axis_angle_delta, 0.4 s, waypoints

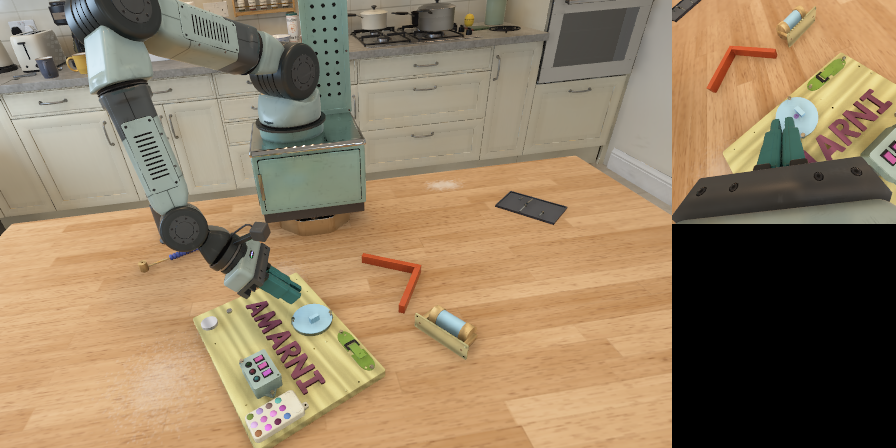R 373 -69 70, 5 69 -72, 99 -12 -5, 6. Camera 945 -31 575, -84 8 -54, 13 99 -7

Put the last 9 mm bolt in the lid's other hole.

position: 8.0 -1.8 0.8; rotation: -0.98 0.15 -0.12 27.7; gripper: 0.0
